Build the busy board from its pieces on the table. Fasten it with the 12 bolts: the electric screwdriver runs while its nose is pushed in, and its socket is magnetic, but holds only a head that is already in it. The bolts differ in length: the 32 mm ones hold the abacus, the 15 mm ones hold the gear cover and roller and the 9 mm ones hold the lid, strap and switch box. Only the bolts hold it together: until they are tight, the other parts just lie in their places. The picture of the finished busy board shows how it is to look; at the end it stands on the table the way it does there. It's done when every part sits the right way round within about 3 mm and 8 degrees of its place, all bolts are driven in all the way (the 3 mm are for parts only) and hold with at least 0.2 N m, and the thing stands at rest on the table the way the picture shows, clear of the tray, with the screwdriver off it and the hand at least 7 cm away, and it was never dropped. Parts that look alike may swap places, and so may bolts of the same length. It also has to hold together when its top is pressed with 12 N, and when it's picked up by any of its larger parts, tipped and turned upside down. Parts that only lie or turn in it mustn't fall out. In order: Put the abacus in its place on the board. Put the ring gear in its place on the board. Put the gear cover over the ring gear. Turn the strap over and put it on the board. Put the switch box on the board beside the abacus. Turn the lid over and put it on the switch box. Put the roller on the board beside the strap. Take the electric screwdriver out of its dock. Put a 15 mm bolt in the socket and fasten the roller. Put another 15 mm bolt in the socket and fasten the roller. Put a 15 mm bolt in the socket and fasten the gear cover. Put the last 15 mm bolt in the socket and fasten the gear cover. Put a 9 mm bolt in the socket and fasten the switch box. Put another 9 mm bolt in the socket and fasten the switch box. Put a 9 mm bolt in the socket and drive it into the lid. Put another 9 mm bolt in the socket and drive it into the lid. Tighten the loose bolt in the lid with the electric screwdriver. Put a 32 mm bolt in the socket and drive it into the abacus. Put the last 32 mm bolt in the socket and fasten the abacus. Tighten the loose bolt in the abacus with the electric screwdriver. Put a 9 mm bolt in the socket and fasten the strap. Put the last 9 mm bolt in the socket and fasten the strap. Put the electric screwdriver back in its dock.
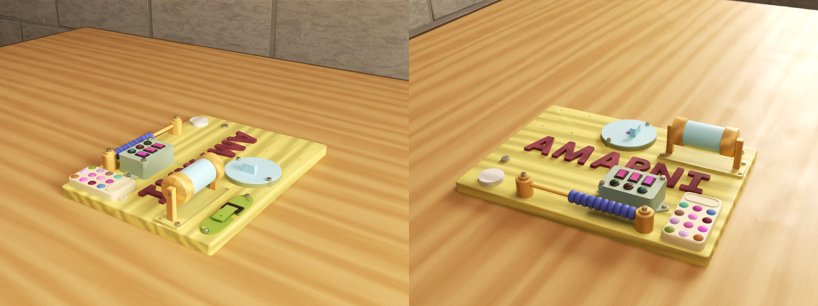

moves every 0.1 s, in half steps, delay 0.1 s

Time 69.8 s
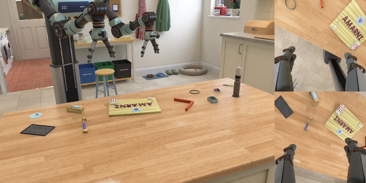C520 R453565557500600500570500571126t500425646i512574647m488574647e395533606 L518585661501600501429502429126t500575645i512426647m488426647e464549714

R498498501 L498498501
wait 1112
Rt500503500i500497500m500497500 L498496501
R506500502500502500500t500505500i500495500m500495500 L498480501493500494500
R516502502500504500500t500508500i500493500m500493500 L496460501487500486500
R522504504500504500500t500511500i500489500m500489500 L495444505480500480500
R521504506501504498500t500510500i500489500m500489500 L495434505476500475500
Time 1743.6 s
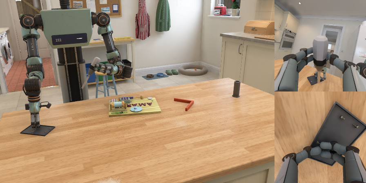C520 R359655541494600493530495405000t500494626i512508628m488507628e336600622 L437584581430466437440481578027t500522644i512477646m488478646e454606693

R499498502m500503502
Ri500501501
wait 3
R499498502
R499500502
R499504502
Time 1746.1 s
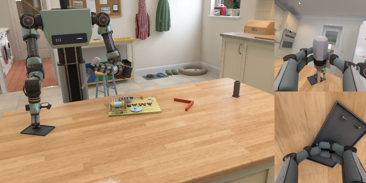C520 R359656541494600493530495405000t500493628i512505630m488506630e336600622 L437584581430466437440481578027t500522644i512477646m488478646e454606693

Rt500502499i500498499m500498499
Ri500499500
hold
hold
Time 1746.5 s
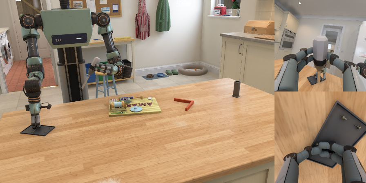C520 R359656541494600493530495405000t500495628i512504629m488504630e336600622 L437584581430466437440481578027t500522644i512477646m488478646e454606693

hold
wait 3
R499498502
R499492502
R499484502
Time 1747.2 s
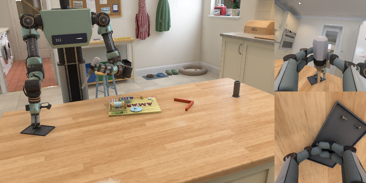C520 R359656542494600493530495405000t500495628i512504629m488504630e336600622 L437584581430466437440481578027t500522644i512477646m488478646e454606693

R500474500
R509468506503504495500
R527464515511512489500
R544464528520520478500
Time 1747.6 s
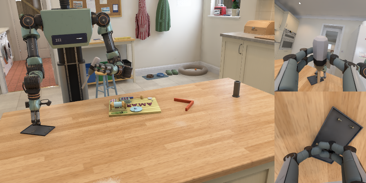C520 R361651542497600495528496404000t500495628i512504629m488504630e336600621 L437584581430466437440481578027t500522644i512477646m488478646e454606693

R562468537527528470500
R572470542532534465500
R575468545533536463500
R576464547533536463500
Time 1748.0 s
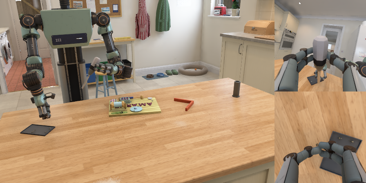C520 R375644550520597514507513401000t500495628i512504629m488504630e337598618 L437584581430466437440481578027t500522644i512477646m488478646e454606693

R576464547533534463500
R576466547535534462500
R575470545535536462500
R572472542533534463500
